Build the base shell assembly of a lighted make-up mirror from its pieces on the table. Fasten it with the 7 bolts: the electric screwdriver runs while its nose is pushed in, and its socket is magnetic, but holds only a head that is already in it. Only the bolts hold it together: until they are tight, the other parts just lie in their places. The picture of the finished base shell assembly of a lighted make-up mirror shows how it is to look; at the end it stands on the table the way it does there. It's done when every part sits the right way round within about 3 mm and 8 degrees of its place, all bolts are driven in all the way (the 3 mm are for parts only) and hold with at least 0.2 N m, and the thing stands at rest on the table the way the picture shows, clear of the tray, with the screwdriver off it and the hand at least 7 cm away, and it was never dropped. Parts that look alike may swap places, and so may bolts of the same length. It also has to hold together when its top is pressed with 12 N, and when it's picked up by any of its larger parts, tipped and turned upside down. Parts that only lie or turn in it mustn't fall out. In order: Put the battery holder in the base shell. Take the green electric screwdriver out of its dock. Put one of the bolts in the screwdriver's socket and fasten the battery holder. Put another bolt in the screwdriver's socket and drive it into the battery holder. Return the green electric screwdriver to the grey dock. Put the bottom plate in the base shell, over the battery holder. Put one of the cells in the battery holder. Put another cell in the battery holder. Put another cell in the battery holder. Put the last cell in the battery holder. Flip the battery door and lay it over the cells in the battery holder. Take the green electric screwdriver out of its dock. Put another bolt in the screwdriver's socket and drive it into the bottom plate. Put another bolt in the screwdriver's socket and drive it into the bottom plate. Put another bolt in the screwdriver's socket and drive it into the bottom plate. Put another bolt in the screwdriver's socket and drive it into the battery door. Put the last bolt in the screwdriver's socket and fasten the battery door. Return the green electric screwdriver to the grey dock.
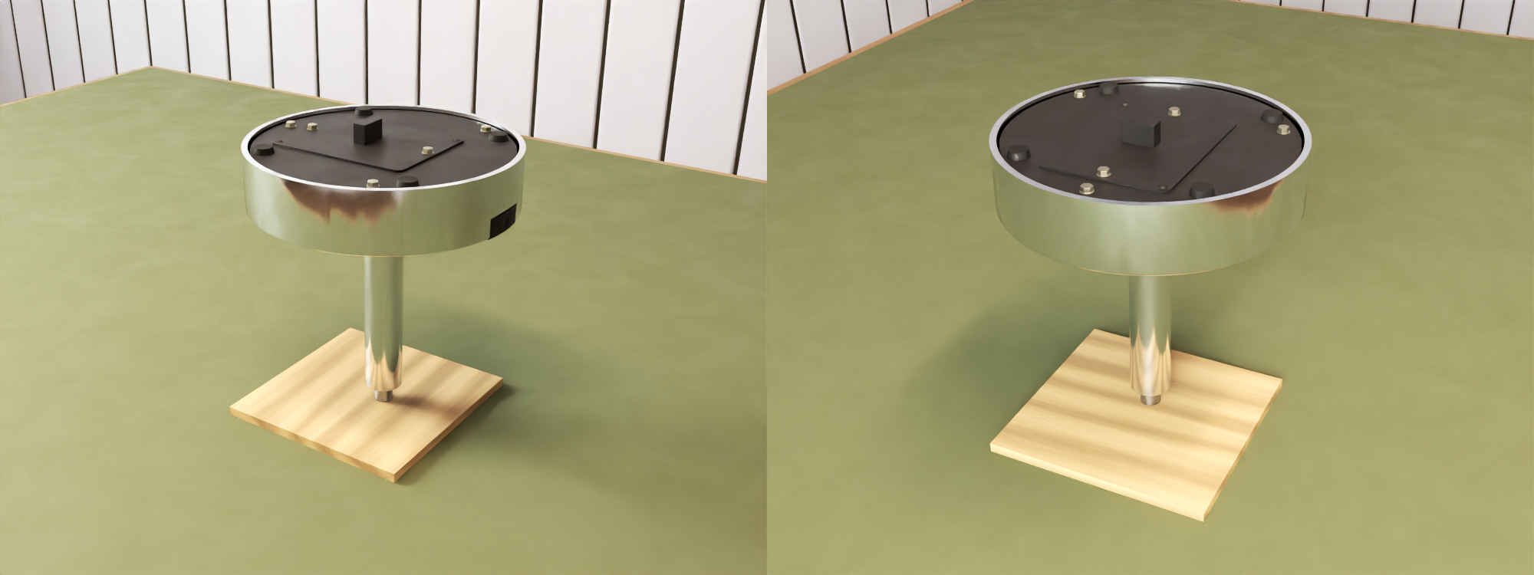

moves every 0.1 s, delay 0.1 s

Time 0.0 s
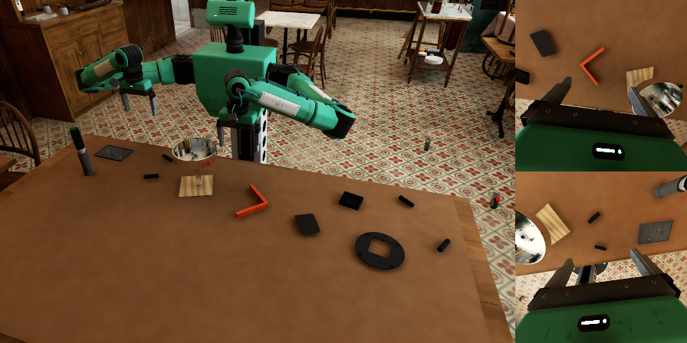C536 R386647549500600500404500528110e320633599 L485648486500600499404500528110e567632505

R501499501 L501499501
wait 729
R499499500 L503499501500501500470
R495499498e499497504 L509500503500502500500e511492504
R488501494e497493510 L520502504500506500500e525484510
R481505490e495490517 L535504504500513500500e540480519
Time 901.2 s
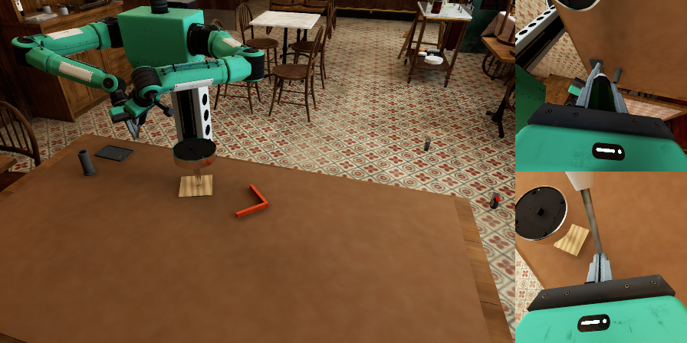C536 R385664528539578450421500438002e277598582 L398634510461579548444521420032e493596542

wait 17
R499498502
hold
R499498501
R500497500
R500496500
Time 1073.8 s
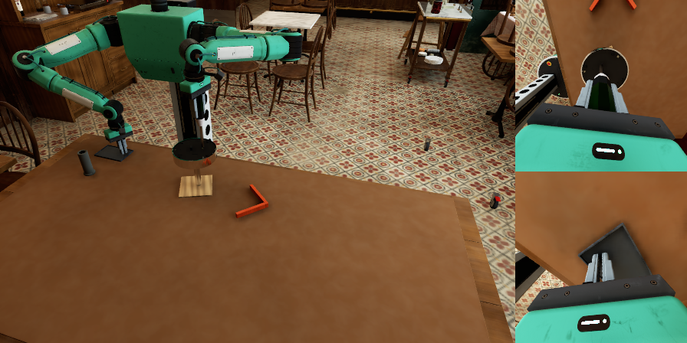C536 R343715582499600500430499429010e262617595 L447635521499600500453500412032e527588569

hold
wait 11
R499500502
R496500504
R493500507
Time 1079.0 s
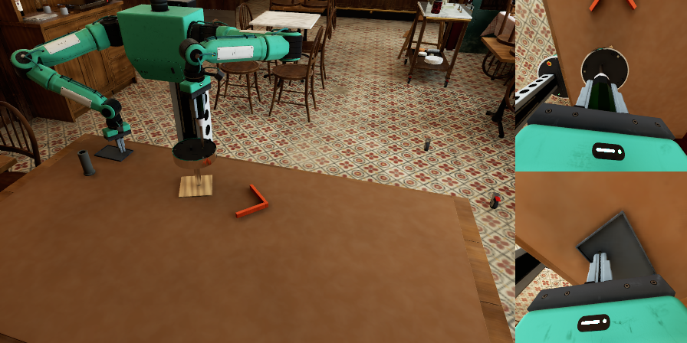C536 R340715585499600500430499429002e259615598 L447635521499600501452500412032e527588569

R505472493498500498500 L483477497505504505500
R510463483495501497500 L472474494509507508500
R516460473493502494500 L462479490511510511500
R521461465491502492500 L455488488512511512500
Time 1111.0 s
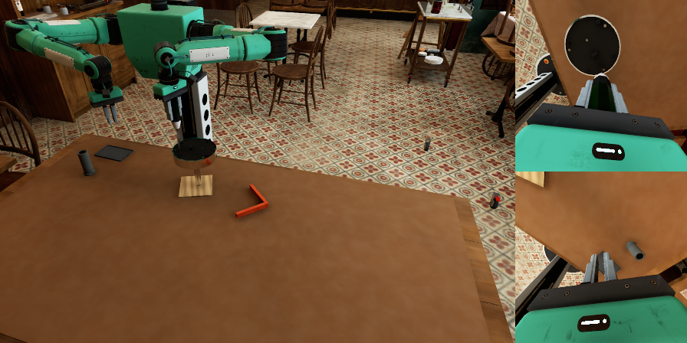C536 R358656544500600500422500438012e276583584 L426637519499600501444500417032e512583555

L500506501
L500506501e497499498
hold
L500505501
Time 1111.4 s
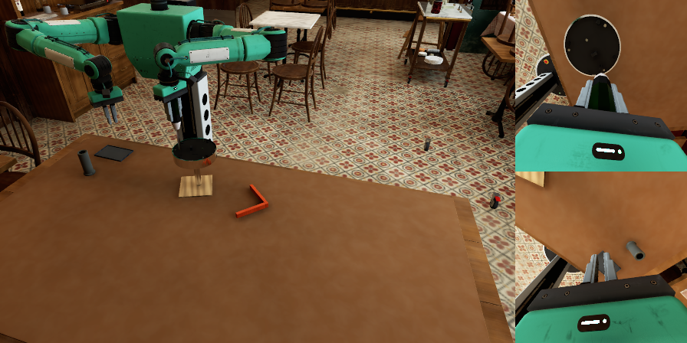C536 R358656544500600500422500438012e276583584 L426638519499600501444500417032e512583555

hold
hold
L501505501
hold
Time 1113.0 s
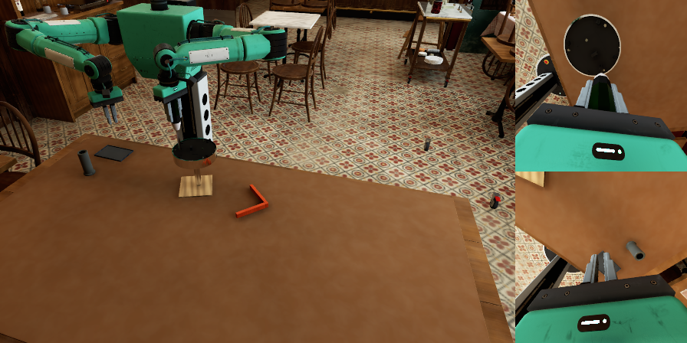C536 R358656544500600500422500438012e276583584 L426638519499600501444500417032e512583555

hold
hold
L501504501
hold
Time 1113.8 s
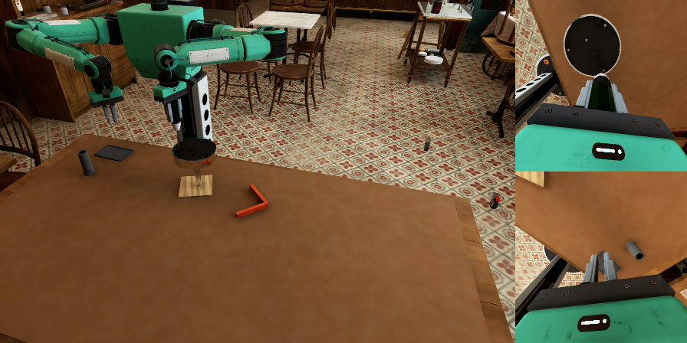C536 R358656544500600500422500438012e276583584 L426639519499600501445500416032e512583555

hold
hold
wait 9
L500503501
L500501501
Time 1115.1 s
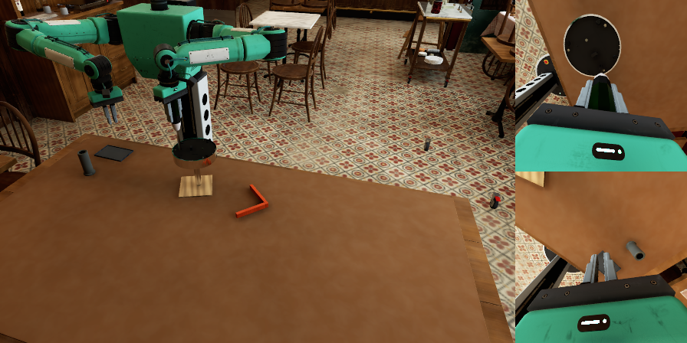C536 R358656544500600500422500438012e276583584 L426639519499600501444500417032e512583555

L500498501
L501497501
L501498501
L500498502
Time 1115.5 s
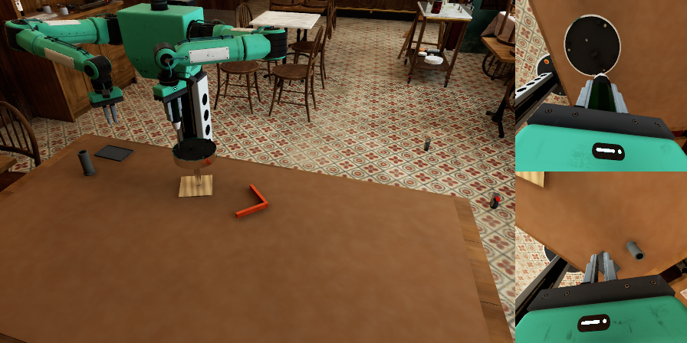C536 R358656544500600500422500438012e276583584 L426638519499600501444500417032e512583555

L500498502
hold
hold
hold
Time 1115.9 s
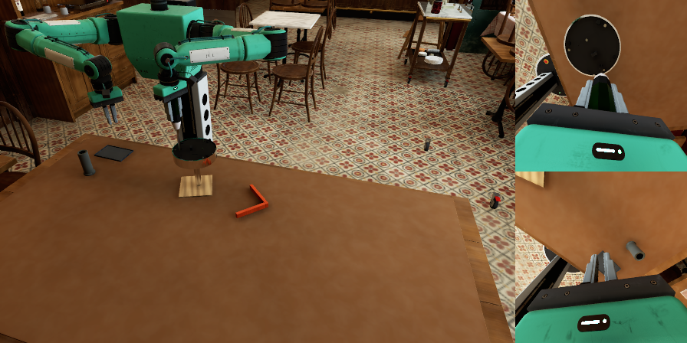C536 R358656544499600500422500438012e276583584 L426638519499600501444500417032e513583555

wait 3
L500497501
L500496501
L500495501
L500494501
hold
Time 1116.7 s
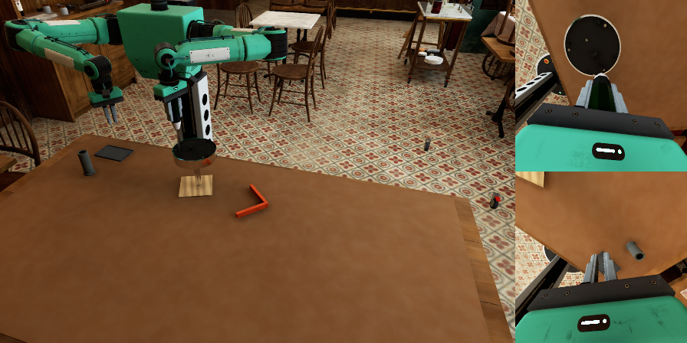C536 R358656544499600500422500438012e276583584 L426637519499600501445500417032e513583555

L499494502
L498496502
L499496501
L499497501
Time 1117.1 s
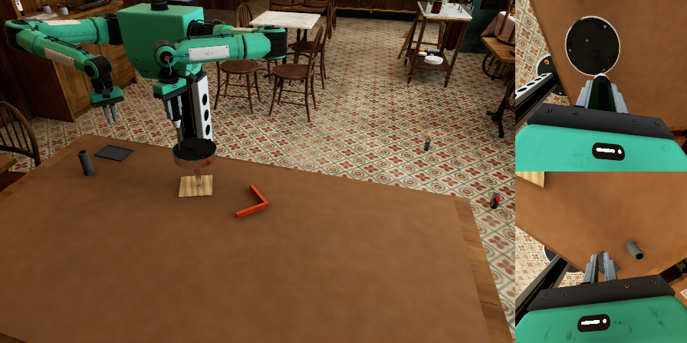C536 R358656544499600500422500438012e276583584 L426636519500600501444500417032e512582555

hold
hold
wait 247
R498498502 L499496502
R493496503 L496492503
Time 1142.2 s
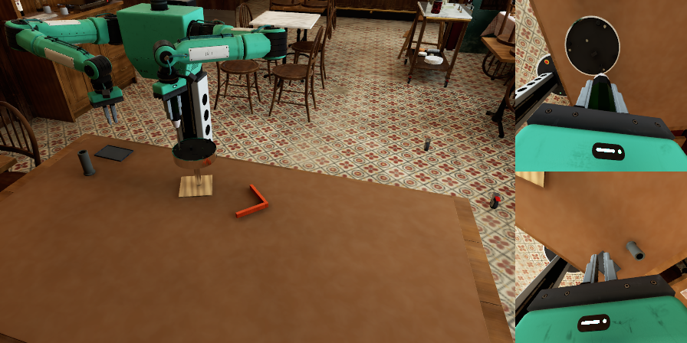C536 R358656544499600500422500438012e275583584 L426636519500600501444500417032e512582555

R486493505500502500500 L489487505
R475489508500507500500e481492515 L476483508
R465486511500512500500 L464481510
R457485514500515500500 L454484512e463485480
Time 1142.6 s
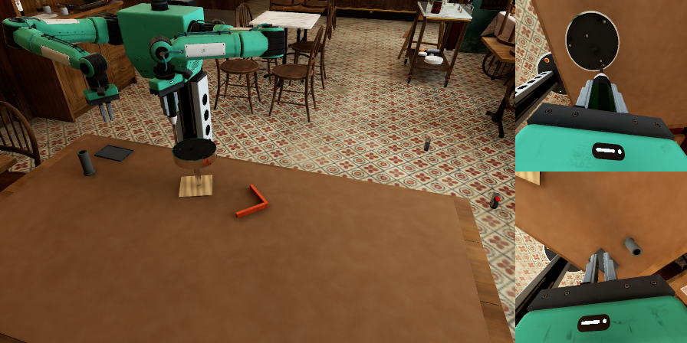C536 R351652546499600500418499443012e268580591 L420631521500600501445500417032e505578551

R454487515500516500500 L448489513
R452488515500517500500e467495536 L447495513
R452489516500517500500 L449499513
R451490516500517500500 L449503513e453495482
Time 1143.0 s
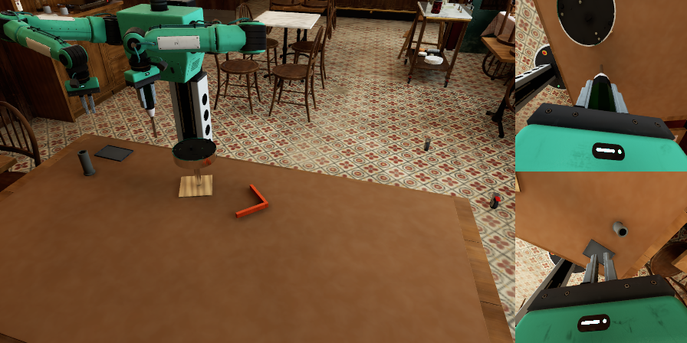C536 R331647552500600500406500465012e253578606 L398628525500600501444501417032e487574542

R450491517501517500500 L448505513
R450492516501517500500 L447507513
R450494516500516500500 L447509512e448500489
R451494516500517501500 L448509512
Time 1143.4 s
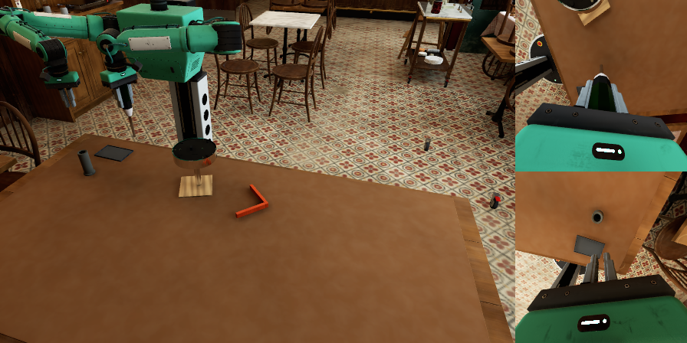C536 R309644558500600501401500489012e241580625 L376631530500600501444501417032e466573536

R452494517500517501500e483503541 L450510512
R452495516500517500500 L451512512
R453496515500516500500 L453513512
R452497515500516501500 L453513512e450507502
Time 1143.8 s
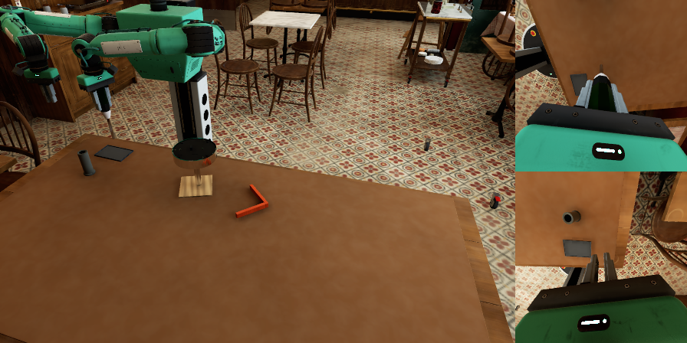C536 R288642565501600500401501514012e234582643 L353636535500600501444501417032e444575535

R452498516500517501500 L453514512
R452500516501517500500e494508533 L453515512499500501500
R453502515501516500500 L454517511
R457504513500515501500 L458518509
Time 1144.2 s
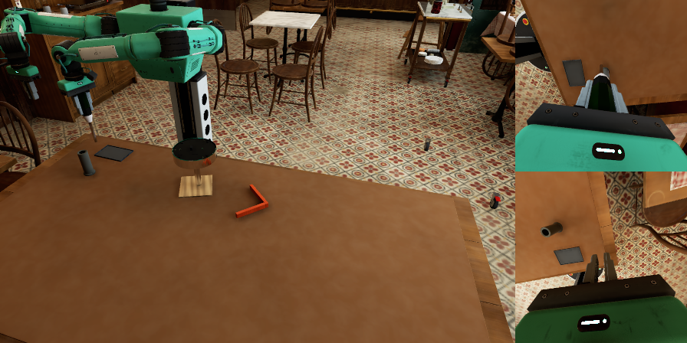C536 R267642571501600501407501538012e231587659 L332644540500600500444500417032e423580537

R462507512500513501500 L464517508e460513511
R474506509500508501500 L475513505
R485503506 L487508502
R495501503500501501500 L497503500
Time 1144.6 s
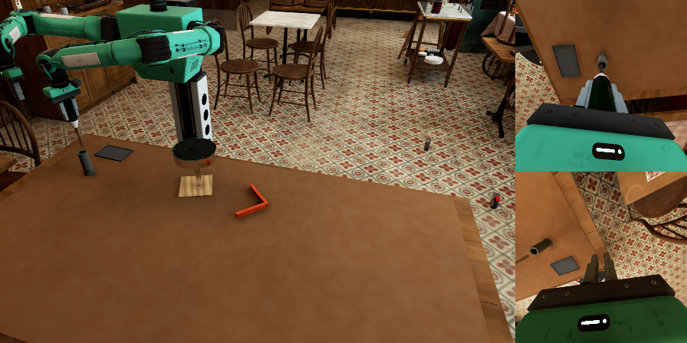C536 R251646576501600500414500552012e230590666 L317651543500600500444500417032e411584541

hold
hold
hold
hold
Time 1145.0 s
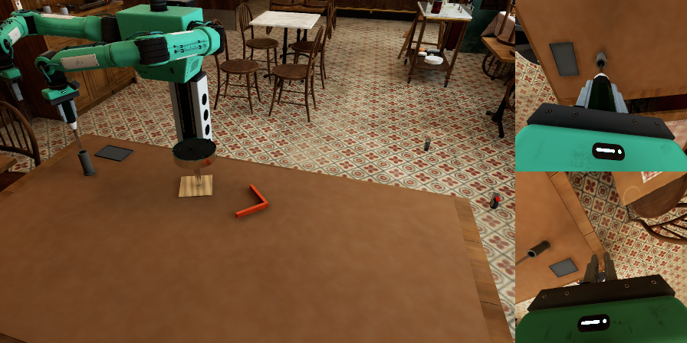C536 R251646576500600501415500552012e230590666 L317652543499600500444500417032e411584541

L501498501
hold
hold
hold
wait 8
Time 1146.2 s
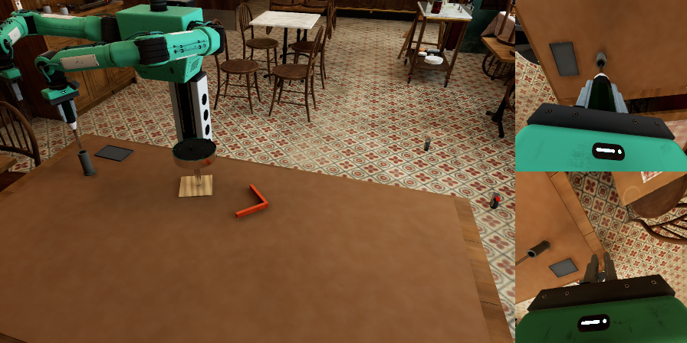C536 R251646576500600501415500552012e230590666 L317652543499600500444500417032e411584541

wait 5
L502503501
L503510501
L504522501
L503532501e496518499
L502539501
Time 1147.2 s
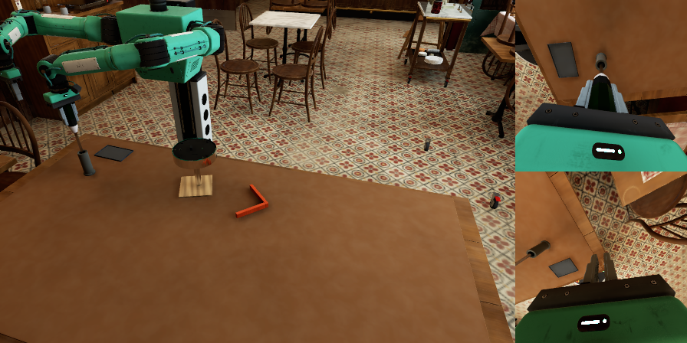C536 R251646576500600501415500552012e230590666 L318661543499600500444500417032e411589540

L501538501
L502534501e495520502
Re500500498 L502526500
L502518500
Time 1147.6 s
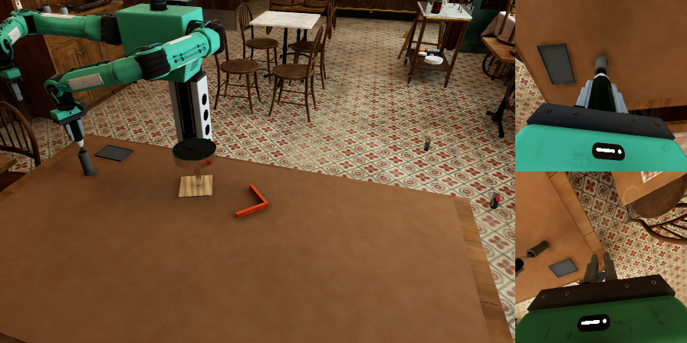C536 R251646576500600501415500552012e230590666 L318676543499600500444500417032e409597540

L501512501
L501510502
L501505501
L502502500
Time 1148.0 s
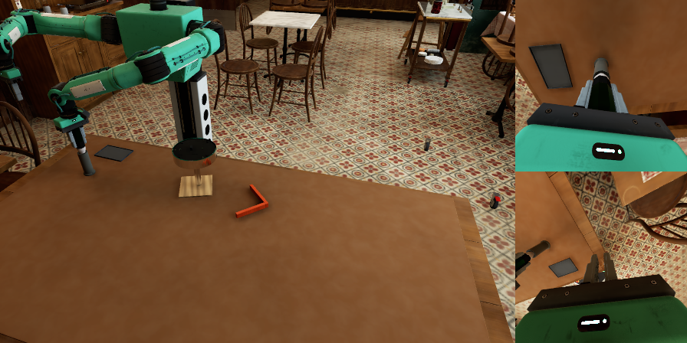C536 R251646576500600501415500552012e230589666 L318681543499600500444500417032e408600541

L503500500
hold
hold
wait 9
L503501500500500499520
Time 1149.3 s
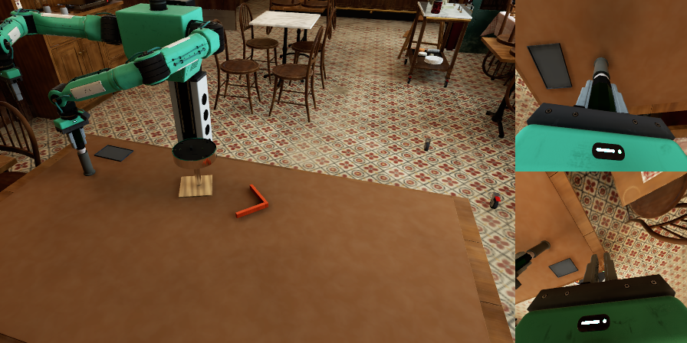C536 R251646576500600500415500552012e230589666 L318681543498600500444499417032e408600541

hold
hold
hold
L502497501
L502493501
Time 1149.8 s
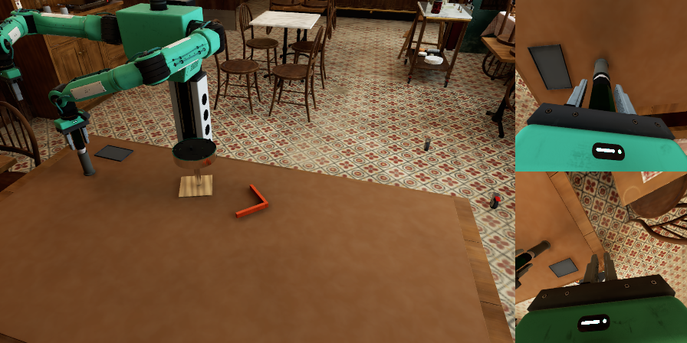C536 R251646576500600500415500552012e230589666 L318682543499600500444500417052e408600541

L502484501
L501473501
L501465501
L501460500
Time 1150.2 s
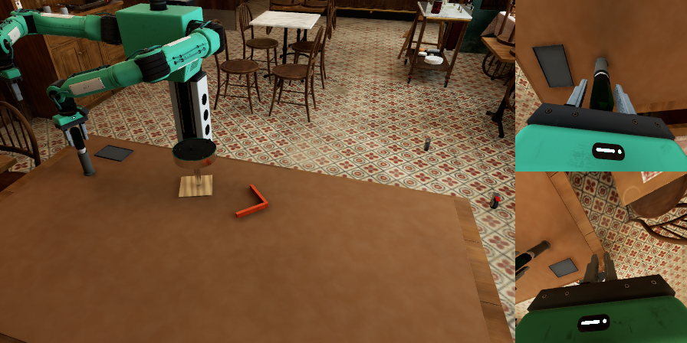C536 R251646576500600501415500552012e230589666 L318674543499600500444500417052e410595540

L501460500
L501462501
L502469501e500483502
L502478501
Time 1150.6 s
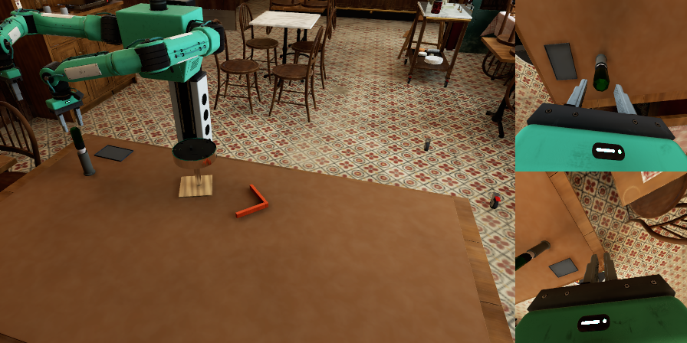C536 R251646576500600501415500552012e230589666 L318658543499600500444500417052e411587540

L502487501
hold
hold
hold
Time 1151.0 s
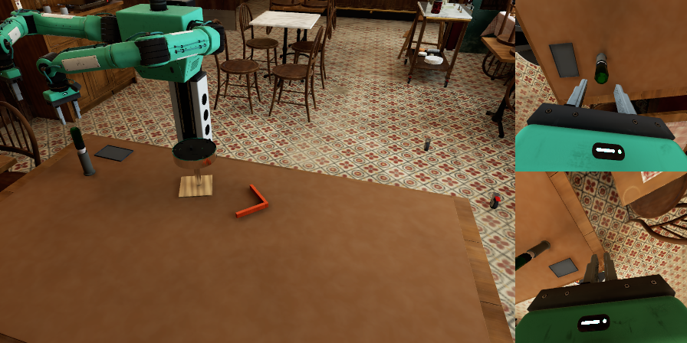C536 R251646576500600500415500552012e230589666 L318653543499600500444500417052e411585540

L501499501
hold
hold
hold
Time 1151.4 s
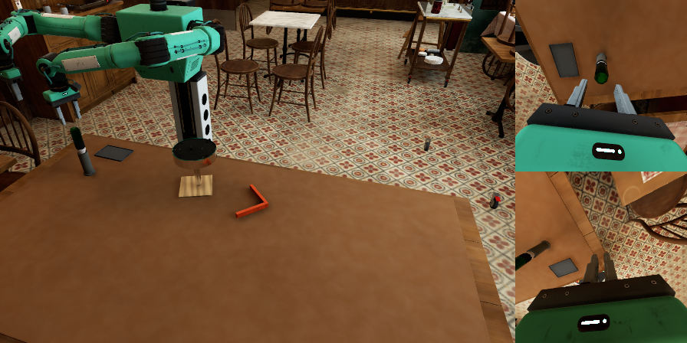C536 R251646576500600501415500552012e230589666 L318653543499600500444500417052e411585540

hold
hold
hold
hold
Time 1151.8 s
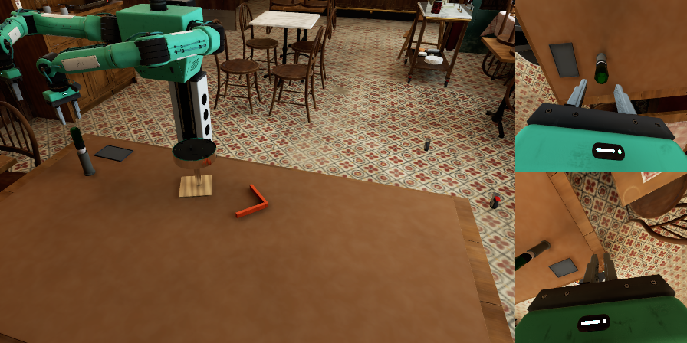C536 R251646576500600501415500552012e230589666 L318653543499600500444500417052e411585540

done
